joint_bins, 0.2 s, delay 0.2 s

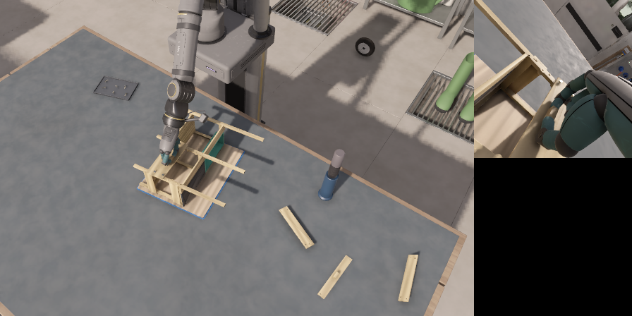R joints -35 43 -6 91 -46 13 64, 554 262 121, 3 0 -100, 98 18 3, 5, tips 15 28 90, 15 52 92, 5 38 53. Torso joints 571. Base. Camera 1033 854 1138, -48 -35 -81, -60 80 1

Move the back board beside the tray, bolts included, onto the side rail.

127 129 127 128 128 127 130 0 128 128 128 128 128 128 128 128 128 128 128 128 128
